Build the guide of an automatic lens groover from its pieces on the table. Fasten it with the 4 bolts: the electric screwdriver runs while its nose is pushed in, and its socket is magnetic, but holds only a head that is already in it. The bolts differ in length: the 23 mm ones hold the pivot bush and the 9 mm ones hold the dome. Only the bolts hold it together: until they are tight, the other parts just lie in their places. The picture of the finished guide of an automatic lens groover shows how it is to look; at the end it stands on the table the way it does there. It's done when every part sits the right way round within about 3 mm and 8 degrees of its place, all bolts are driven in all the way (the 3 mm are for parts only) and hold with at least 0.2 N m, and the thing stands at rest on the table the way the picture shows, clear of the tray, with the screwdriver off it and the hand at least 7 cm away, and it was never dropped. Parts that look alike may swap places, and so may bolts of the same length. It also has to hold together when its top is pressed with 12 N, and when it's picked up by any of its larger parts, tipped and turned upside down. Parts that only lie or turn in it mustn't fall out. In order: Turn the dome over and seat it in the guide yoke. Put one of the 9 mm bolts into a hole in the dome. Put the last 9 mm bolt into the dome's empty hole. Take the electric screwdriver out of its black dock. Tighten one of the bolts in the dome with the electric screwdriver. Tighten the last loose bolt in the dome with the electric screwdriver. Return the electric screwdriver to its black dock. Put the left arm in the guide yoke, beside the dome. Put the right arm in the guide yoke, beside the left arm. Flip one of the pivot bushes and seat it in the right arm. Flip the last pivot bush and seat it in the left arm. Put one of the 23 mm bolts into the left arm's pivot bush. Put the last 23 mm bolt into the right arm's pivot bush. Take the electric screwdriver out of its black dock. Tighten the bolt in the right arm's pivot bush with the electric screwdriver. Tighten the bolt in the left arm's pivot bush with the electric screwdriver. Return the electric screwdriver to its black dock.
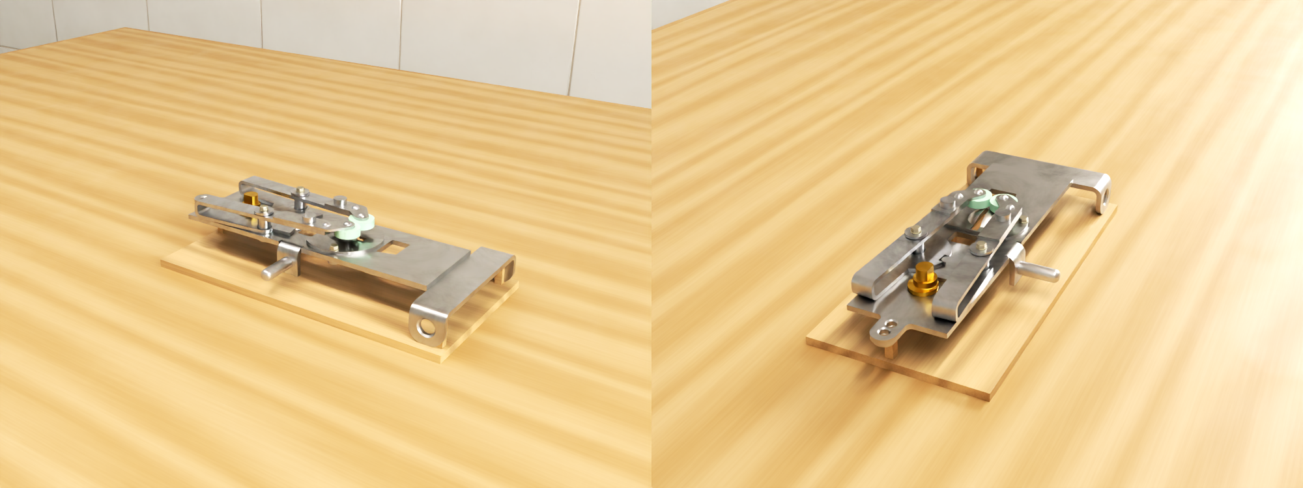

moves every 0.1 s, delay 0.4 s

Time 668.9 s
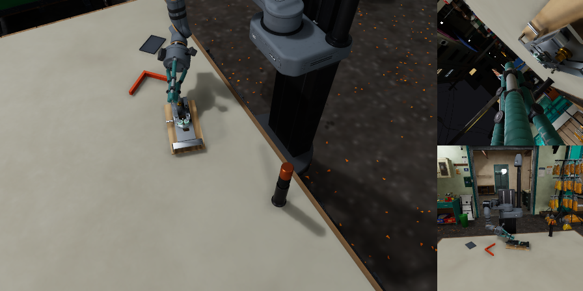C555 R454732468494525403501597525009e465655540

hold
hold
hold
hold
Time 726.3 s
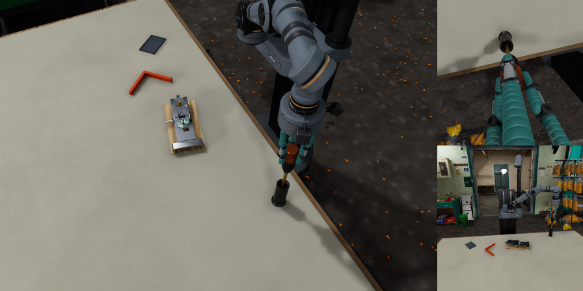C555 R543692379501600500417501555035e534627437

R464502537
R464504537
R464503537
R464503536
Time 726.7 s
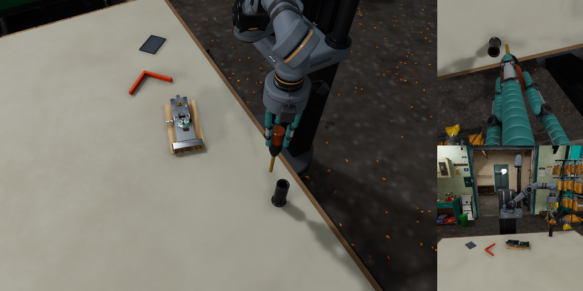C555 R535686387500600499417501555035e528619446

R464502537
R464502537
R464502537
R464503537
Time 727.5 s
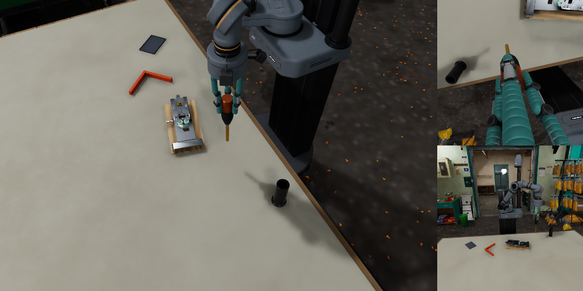C555 R501689421501600499417501555035e509610478

R464502535
R464502536
R463502536
R463502536
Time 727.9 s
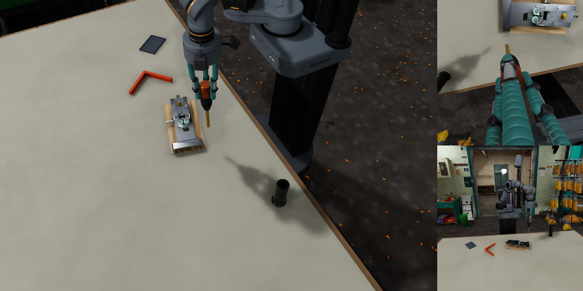C555 R487691435501600499417501555035e503607491

R464503536e487504520
R466504535
R472506529
R480510521
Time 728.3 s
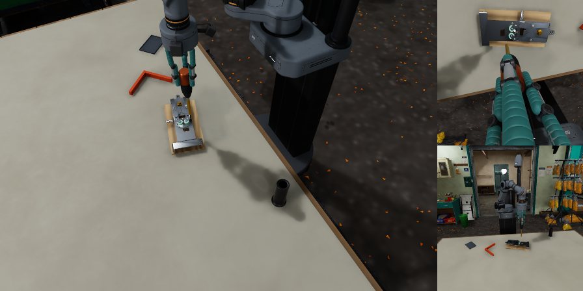C555 R468692452501600499417501555035e498606501

R488511511
R495509504
R500505501
hold
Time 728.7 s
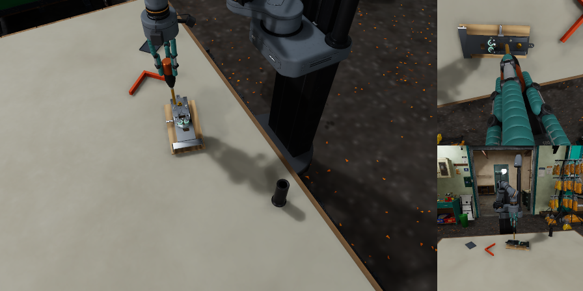C555 R456694465501600499417501555035e493607509

hold
hold
hold
hold
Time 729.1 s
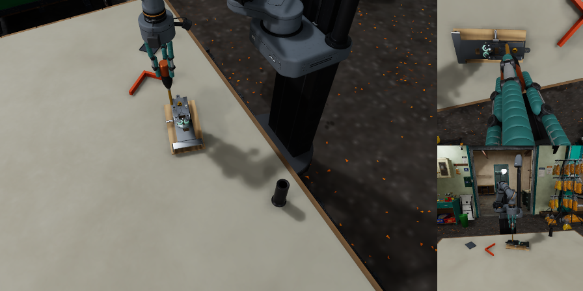C555 R453699468501600500417501555035e491608510

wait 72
R501501500
R503503500
R504505500
R503505500
R502504501
hold
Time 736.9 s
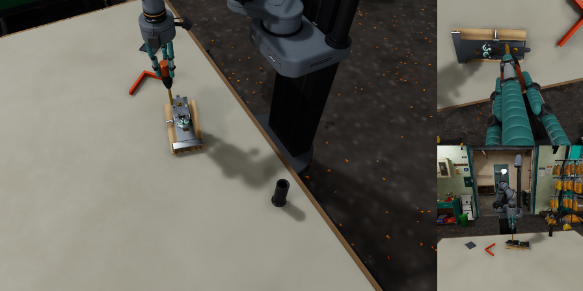C555 R453699468501600500417501556035e491608510

hold
hold
hold
hold
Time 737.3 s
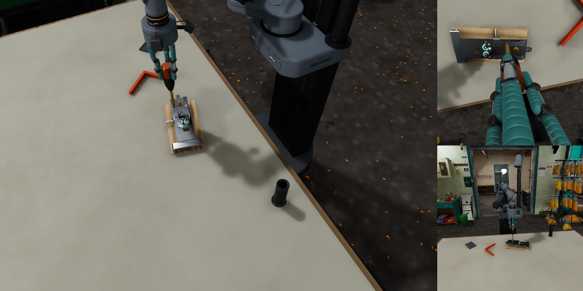C555 R454701468500600500417501555035e491608510

hold
hold
hold
hold
hold
R500499499
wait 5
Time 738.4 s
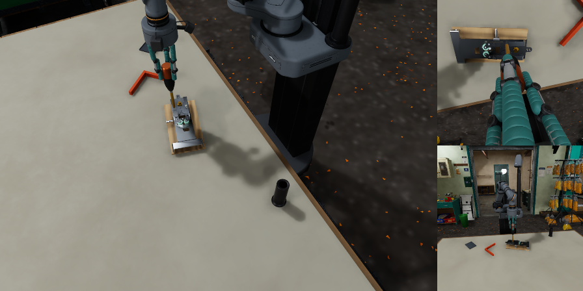C555 R454701467501600500417501555035e491608510

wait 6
R500501500
R500503500
R501505500e501507501
R501504500
R500499500
hold
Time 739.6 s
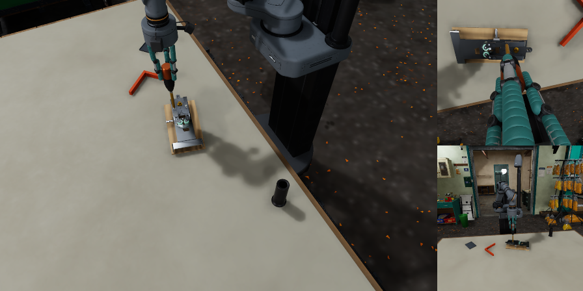C555 R454702467501600500417501555035e491609509

hold
hold
hold
hold
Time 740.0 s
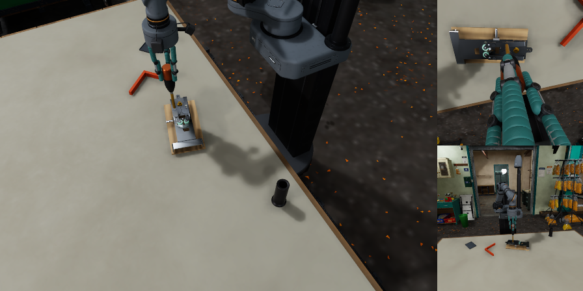C555 R454703467501600500417501556035e491610510

hold
R500501500
R500503500
R500505500
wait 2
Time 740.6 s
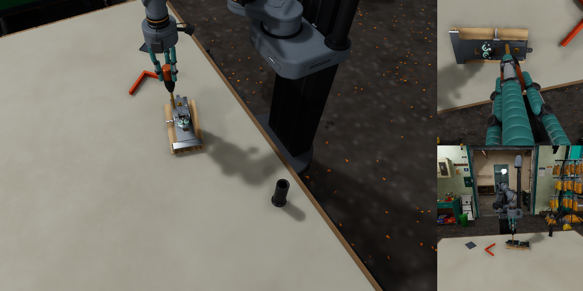C555 R454703467501600500417501555035e491610510

R500503500
hold
R500504500
hold
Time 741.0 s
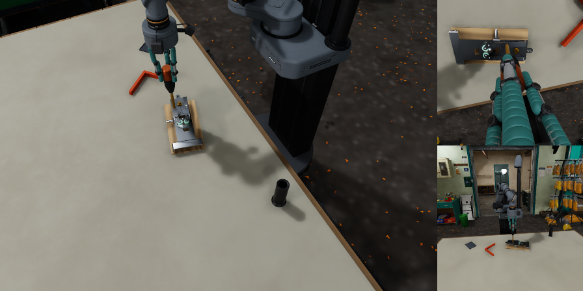C555 R454703467501600500417501555035e491611509

hold
hold
R500504500
hold
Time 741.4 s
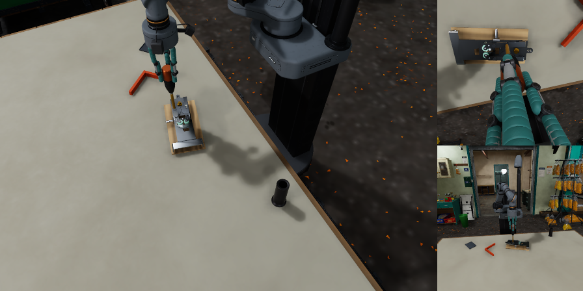C555 R454704467501600500417501555035e491611509

hold
hold
R500504500
hold
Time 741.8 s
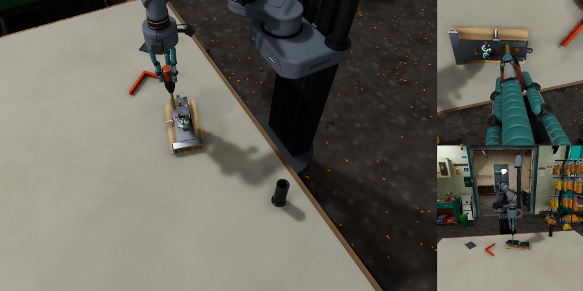C555 R454704467501600500417501555035e491611509

hold
hold
hold
Re499485492
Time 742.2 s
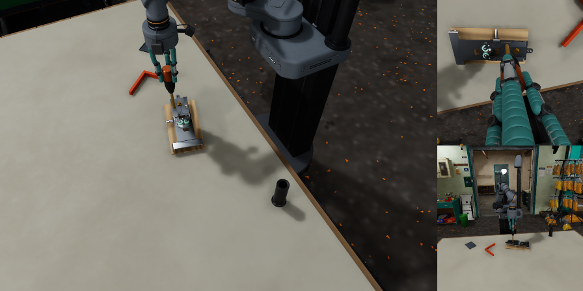C555 R454704467500600500417501555035e491611509

hold
R500504499
hold
hold
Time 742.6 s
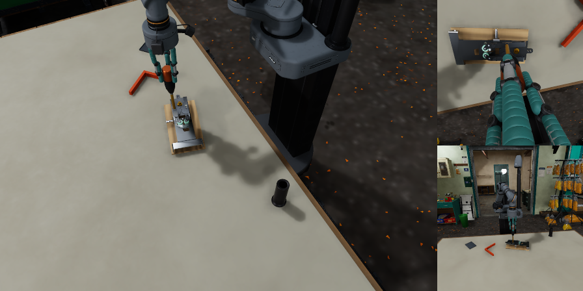C555 R454704467501600500417501555035e491611509

R500504500
hold
hold
hold
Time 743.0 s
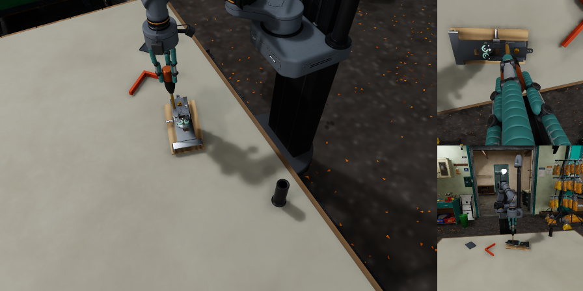C555 R454704467500600500417501555035e491607507

R500504500
hold
hold
hold
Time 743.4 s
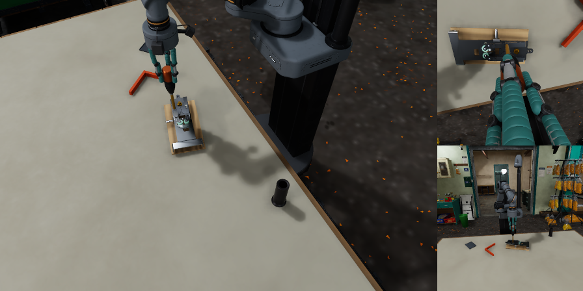C555 R454705467500600500417501555035e491607507

R500504500
hold
hold
hold
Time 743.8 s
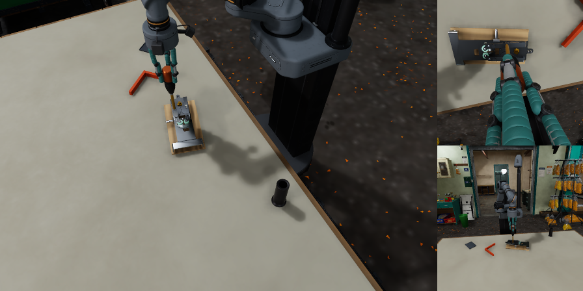C555 R454705467500600500417501555035e491607507

R500504500
hold
hold
hold
